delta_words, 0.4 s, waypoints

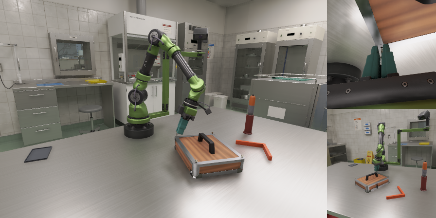R 80 300 767, -34 94 -6, 14 -1 -99, 8. Camera 386, 0 25 97, 100 -1 0

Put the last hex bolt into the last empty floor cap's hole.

R down 4 tipnear 1 close 1
